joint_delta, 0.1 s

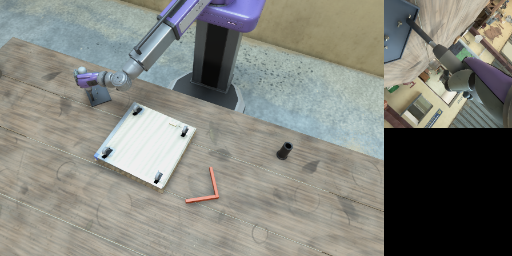R joints 20 69 171 -90 -63 11, 609 -437 153, -53 -85 -6, 84 -51 -19, 0, tips 36 65 102, 19 32 74, 6 29 74, -8 26 69, -20 27 70. Torso joints 690. Base. Camera 1275 283 1107, -51 -14 -85, -35 94 5

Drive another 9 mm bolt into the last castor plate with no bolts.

R488501509504475503501t499502499i501500499m500500501r500503484l503500480
